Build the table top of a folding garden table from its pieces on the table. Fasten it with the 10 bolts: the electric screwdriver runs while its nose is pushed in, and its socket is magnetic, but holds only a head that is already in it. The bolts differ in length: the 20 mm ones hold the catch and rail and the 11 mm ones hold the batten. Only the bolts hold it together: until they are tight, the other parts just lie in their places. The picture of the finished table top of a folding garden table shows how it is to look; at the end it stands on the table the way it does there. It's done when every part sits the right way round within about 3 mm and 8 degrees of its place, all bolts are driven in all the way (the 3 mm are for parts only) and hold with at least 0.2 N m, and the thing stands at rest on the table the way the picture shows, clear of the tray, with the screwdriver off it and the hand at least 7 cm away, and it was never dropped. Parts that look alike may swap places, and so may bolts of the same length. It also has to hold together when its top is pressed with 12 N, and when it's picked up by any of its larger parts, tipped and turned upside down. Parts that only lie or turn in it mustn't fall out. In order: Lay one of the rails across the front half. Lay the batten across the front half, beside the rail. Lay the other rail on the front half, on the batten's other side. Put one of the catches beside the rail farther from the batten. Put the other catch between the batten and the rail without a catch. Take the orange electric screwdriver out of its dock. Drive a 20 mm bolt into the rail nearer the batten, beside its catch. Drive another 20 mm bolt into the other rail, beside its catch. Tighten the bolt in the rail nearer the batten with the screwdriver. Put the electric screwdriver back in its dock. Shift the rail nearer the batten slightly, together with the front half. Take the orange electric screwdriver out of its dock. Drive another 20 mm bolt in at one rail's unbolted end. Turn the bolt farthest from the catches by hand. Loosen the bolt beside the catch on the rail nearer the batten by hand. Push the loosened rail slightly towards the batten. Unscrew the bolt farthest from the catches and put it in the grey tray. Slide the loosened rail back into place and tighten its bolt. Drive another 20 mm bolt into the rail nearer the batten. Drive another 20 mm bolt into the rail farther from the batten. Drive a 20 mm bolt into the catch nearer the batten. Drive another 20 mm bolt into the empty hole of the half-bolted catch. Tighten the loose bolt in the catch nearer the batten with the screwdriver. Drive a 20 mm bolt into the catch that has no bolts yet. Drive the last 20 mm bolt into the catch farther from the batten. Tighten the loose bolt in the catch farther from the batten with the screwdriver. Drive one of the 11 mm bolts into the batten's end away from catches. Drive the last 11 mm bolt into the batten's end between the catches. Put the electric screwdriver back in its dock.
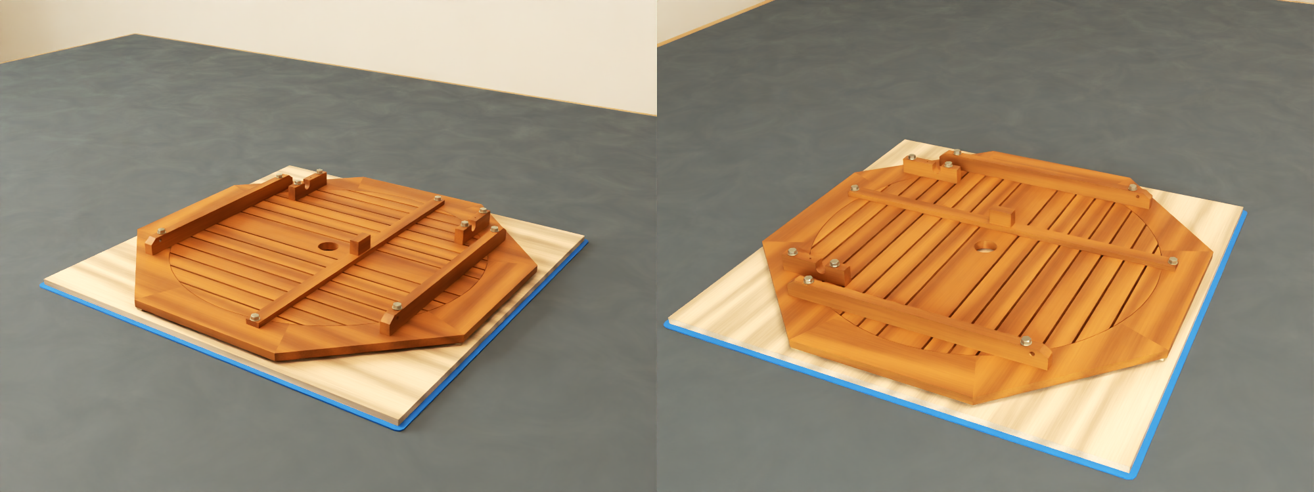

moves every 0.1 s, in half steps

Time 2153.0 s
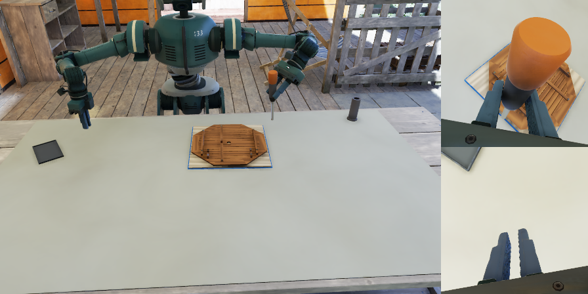C535 R363676545499600499514501599012e329631611 L549641543439572467445492583029e594617636

L590492548502480498500
L590492548502478498500
L590492548500478498500
L588496548500478498500
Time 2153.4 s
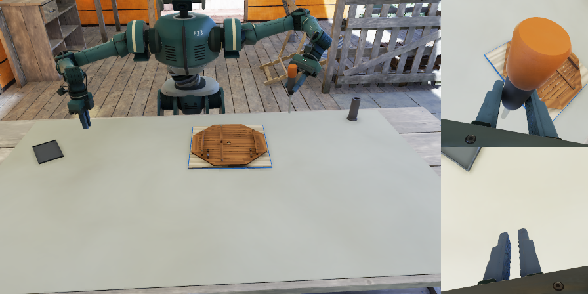C535 R363676546499600499514501599012e329631611 L569639554446573458433492573029e591597653

L590498546500478498500
L592500546500476498500
L592500550498476500500
L592500552498476500500
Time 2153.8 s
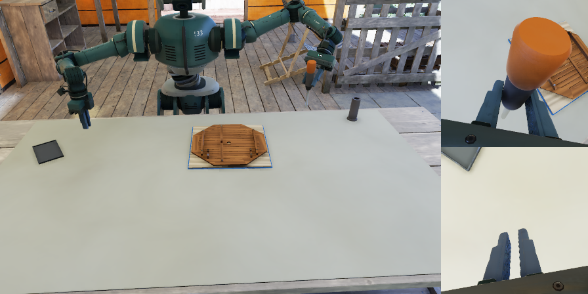C535 R363676545499600499514501599012e329631611 L589639564454572448421493560029e586591663

L594500550498474500500
L592502546496474500500
L592502546494474498500
L592502548494474498500
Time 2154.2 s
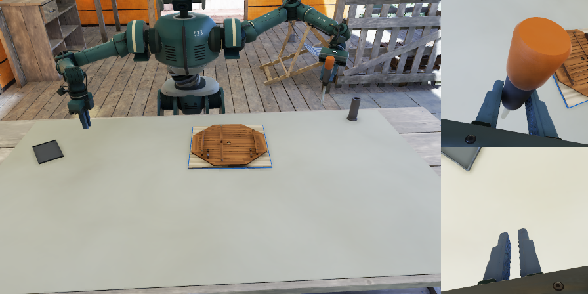C535 R363676545499600499514501599012e329631611 L610640575466571438410495544029e583591670

L592502546494474500500
L590502544494474500500
L588502546494474500500
L588502548494474500500
